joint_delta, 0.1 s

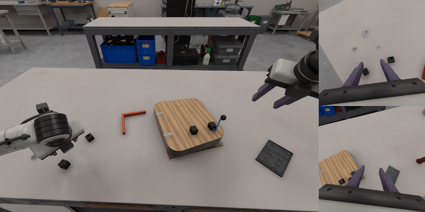R joints 95 66 -81 112 72 -86 71, 535 -345 259, 48 -11 -87, -41 -91 -11, 56. L joints 60 62 -76 123 39 -100 111, 451 376 88, 35 46 -82, 80 -60 0, 64. Torso joints 338. Base. Camera 154 3 555, 76 2 -66, 3 -100 0

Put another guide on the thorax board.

R477538526540506522694500 B500500500
